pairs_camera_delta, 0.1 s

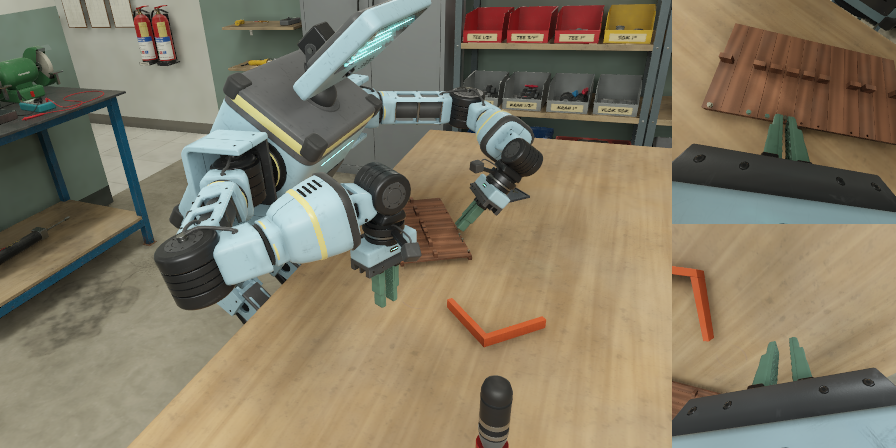R 88 127 957, 7 88 47, -77 35 -53, 17. L 307 0 1324, -59 74 32, -6 -43 90, 6. Base. Camera 674, -7 -88 -47

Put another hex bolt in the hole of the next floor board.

R: position x=+0 y=+0 z=+0 rotation rx=+0.0 ry=+0.1 rz=+0.0 | L: position x=+0 y=+4 z=+2 grip=-6 | base forward=+0 left=+0 turn_left=+0.0
